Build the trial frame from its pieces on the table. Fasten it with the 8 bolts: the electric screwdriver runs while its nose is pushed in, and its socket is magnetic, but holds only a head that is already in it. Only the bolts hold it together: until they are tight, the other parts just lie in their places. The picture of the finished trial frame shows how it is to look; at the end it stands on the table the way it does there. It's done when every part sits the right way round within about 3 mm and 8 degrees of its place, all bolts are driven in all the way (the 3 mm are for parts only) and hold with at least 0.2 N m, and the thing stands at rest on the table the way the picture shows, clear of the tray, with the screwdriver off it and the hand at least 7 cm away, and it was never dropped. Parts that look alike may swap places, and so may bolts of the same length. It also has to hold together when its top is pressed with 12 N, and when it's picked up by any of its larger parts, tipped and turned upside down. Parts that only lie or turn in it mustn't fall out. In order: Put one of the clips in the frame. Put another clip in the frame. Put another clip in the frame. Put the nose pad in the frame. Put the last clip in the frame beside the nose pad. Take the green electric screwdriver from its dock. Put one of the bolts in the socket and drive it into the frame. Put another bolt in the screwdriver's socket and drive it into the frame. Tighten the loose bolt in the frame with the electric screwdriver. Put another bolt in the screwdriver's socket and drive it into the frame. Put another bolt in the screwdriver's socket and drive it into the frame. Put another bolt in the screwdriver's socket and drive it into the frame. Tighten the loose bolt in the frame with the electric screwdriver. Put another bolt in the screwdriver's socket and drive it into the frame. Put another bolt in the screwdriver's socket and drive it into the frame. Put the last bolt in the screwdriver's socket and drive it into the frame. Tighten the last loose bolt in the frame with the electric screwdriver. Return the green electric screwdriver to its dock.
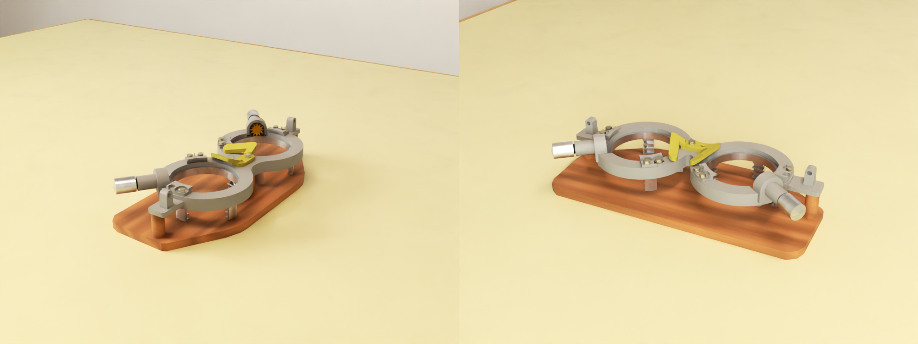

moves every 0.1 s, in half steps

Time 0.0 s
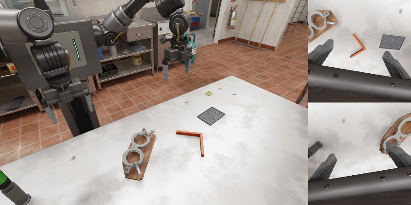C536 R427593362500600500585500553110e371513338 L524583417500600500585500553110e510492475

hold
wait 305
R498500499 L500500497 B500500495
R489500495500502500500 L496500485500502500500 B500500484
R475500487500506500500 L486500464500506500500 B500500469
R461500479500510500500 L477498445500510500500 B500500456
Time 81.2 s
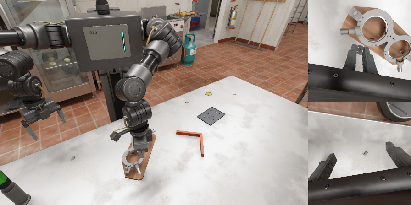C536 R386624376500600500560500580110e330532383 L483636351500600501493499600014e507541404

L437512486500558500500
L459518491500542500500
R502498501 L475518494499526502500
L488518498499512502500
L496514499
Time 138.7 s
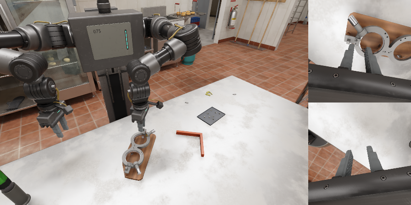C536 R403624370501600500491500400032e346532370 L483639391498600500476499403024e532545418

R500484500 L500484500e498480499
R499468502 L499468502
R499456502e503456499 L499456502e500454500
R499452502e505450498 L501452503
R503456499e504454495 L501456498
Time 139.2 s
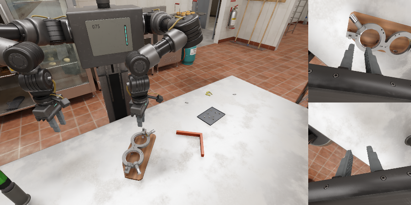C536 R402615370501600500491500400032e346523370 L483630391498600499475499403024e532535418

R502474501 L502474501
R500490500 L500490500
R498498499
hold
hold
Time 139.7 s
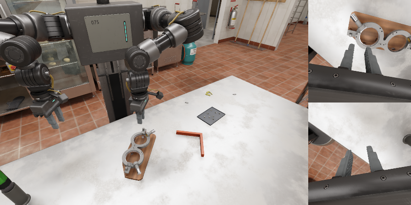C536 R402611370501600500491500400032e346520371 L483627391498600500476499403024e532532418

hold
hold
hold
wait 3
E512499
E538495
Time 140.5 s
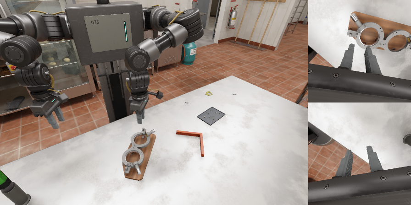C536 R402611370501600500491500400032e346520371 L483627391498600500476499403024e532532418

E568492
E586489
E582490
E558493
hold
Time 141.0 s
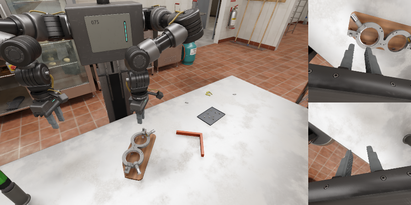C536 R402611370501600500491500400032e346520371 L483627391498600500476499403024e532532418

hold
hold
hold
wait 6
L504500505
L510502512500502500500
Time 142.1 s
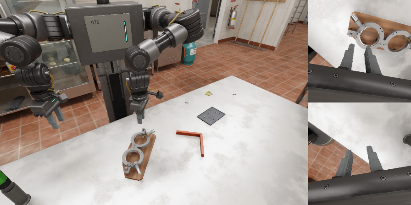C536 R402611370501600500491500400032e346520371 L483627391498600500476499403024e532532418

L522504523500504500500
L532506536500506500500
L545510551500508500500
L555512563500512500500
L563514570500512500500
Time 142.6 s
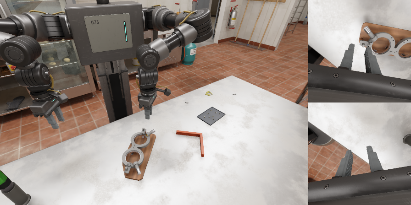C536 R402611370501600500491500400032e346520371 L493629402498600499469499405024e544533424

L566516573500512500500e567502540
Re504498499 L566516573502512499500
L566518573502512499500
L566520573502512499500
L566516573499514498500
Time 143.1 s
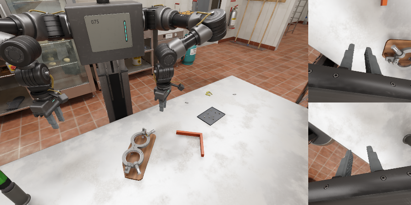C536 R402611370501600500491500400032e346520370 L511634422499600500458499409024e563535437

L568518576500514500500
L568514576500512500500e564508574
L568514576502512499500
L567516577502512499500
L564518577500512500500
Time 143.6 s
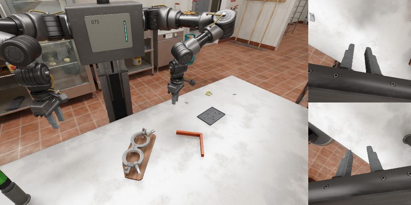C536 R402611370501600500491500400032e346520370 L529638443499600500447500415024e580539459

L562516578500512500500
L561516574500512500500e545524616
L562516571500512497500
L554510559500510497500
L544506547500508500500
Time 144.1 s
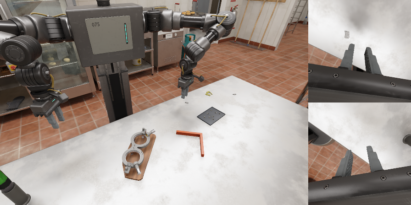C536 R403611370501600500491500400032e345521371 L546642462500600499438499421024e592544490

L530508533500506500500
L519506520
L510504509
hold
R500500500
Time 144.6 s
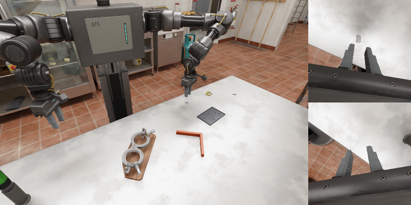C536 R403611370501600500491500400032e345521371 L550643467500600499436499423024e593545501

hold
hold
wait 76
L500500500502502499507
L500500500503508497500
L500504500506514498500
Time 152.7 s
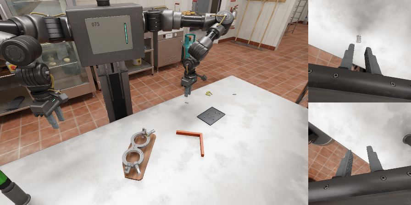C536 R403611370501600500491500400032e345521371 L550643467501600500434501425024e593545499

L501506502512528495500
L503510503518544493500
L503512503525560492500
L503514503530570493500
L503516503536576496500e465510389
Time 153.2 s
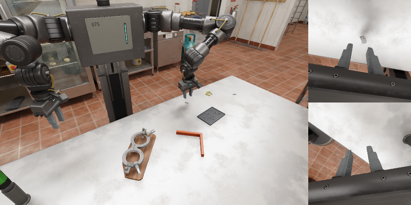C536 R403611370501600500491500400032e346521371 L551646468510598517409516463031e589547480

L501516504541578500500
L500514503542574504500e449514394
L500516503543572508500e444508398
L503518503542564510500
L503518503536550509500
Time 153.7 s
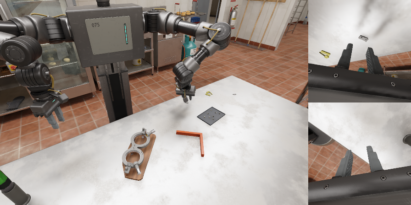C536 R403611370501600500491500400032e345521371 L552651469527586543409509540031e576550453

L501518502526534510500
L501522502518524506500
L501520502508512504500
L498516501
L499510498500500500500
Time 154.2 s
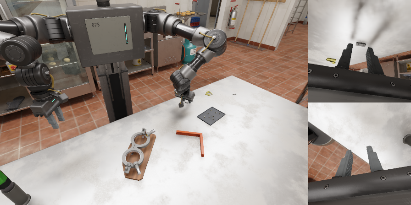C536 R403611370501600500491500400032e345521371 L552656469530582549416500554031e571556447

L500506500500500500493
L500504500
hold
L500500500500500500493
hold
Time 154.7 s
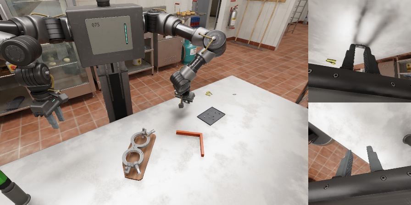C536 R403611370501600500491500400032e345521371 L552657469530582549416499554020e570557447

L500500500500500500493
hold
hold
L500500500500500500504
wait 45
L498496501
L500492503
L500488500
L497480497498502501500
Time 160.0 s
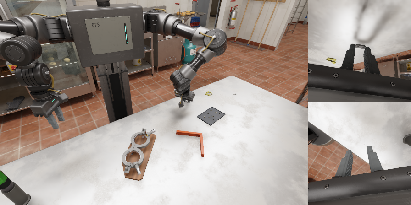C536 R403611370501600500491500400032e345521371 L552655469530582548416499554020e571556447

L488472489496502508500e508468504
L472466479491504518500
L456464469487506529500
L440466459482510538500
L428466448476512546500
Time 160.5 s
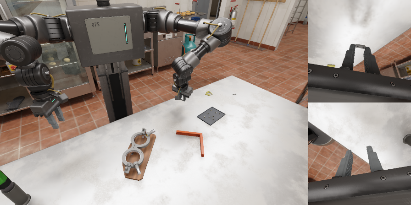C536 R403611370501600500491500400032e345521371 L540646461512592536421487560020e575546452

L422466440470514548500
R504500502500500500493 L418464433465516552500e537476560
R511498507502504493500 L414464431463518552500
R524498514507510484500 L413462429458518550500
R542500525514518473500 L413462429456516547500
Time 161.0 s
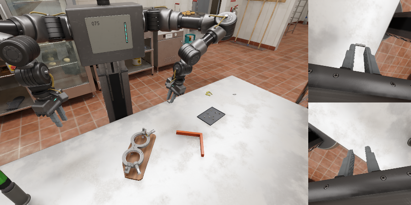C536 R407611372509600504486505401025e344521371 L518636443471596505442478578020e584542466

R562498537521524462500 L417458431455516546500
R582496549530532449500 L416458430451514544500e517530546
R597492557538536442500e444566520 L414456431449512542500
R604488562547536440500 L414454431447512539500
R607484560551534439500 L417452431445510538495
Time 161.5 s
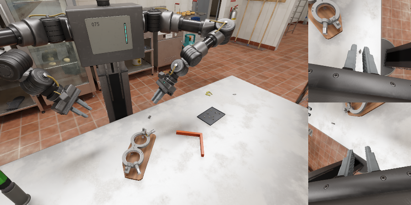C536 R428610385552583522470542414025e332536375 L497625426440576475457496590014e588550476

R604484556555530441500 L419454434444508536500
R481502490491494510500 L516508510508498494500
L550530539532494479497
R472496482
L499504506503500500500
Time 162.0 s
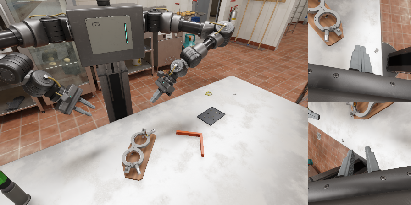C536 R431609387558578525470548418025e331540375 L494624424436571471458500591000e588553477

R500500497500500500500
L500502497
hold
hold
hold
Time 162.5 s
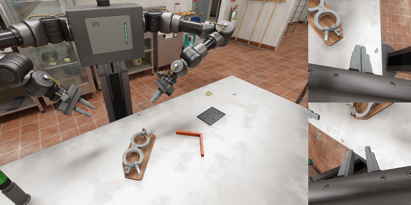C536 R431609387558578525470548418025e331540375 L494624424436572471458500591000e588553477

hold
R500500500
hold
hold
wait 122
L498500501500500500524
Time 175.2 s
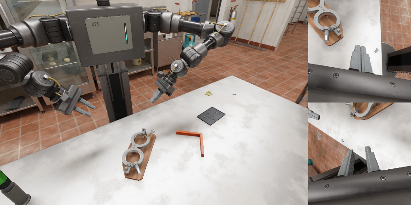C536 R431609387558578525470548418025e331540375 L494624424436572471458500591000e588553477

R495504497498500504500 L497502503506494501500
R486508493496500508500e506486498 L495504504513488500500e496492485
R473514486493500516500 L492508506521478501500
R458522478489500525500 L486512509533466502500
R446528469485500536500 L483516511543452501500
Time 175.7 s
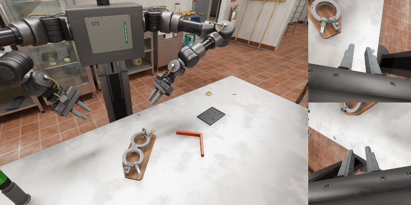C536 R426612384548585520465540416025e332537375 L492626425440576473444485582024e586552472

R435534463482500544500 L480518514551442499500e471484431
R429536458482500547500 L479522515554434499500
R429536458480500545500e550474482 L479522515553428498500
R439530465484500540500 L477520516549426496500
R450522471486500533500 L478520518547424494500e435474409
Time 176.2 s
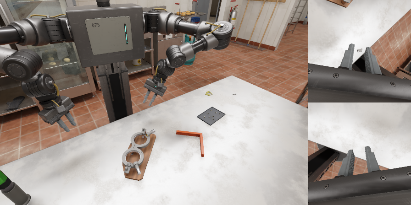C536 R408622374512599505455510411025e343530370 L487631429456588480411460520024e575549452

R466514481489500522500 L478520518545422494500
R480508491493500514500 L477522516542420491500
R491502495 L476522518538418489500
L476522518534416487500e395474418
R500500500 L477522519531416487500
